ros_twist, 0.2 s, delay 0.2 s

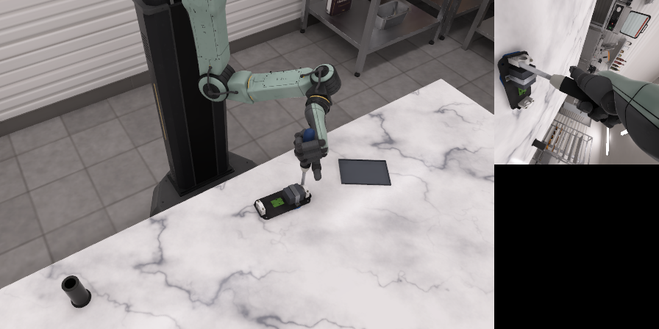R 472 1 169, 0 -94 -34, 100 1 -3, 0, tips 80 114 95, 28 38 83, 6 37 70, -16 38 61. Camera 1016 -460 996, -55 34 -76, 53 85 0

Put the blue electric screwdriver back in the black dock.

twist: {linear: {x: 0.002, y: 0.010, z: 0.017}, angular: {x: 0.00, y: 0.00, z: 0.00}}
gripper: {position: 0.000}
thumb: {thumb_x: 0.000, thumb_y: 0.000, thumb_z: 0.000}
index: {index_x: 0.000, index_y: 0.000, index_z: 0.000}
middle: {middle_x: 0.000, middle_y: 0.000, middle_z: 0.000}
ring: {ring_x: 0.000, ring_y: 0.000, ring_z: 0.000}
